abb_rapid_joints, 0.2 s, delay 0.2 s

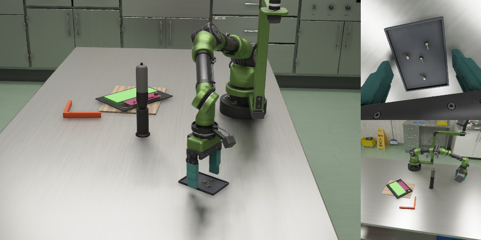R joints -57 65 41 57 -62 83 104, 141 552 24, -1 0 -100, 57 82 -1, 90. Camera 156 1829 712, 4 -92 -38, -100 -4 1
MoveAbsJ [-57.3,64.7,40.6,57.2,-62.3,82.8,103.6], vmax, fine, tool0;
g_MoveTo 89.8;

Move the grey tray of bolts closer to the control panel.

MoveAbsJ [-57.5,65.8,40.3,57.2,-62.3,81.4,104.4], vmax, fine, tool0;
g_MoveTo 85.2;
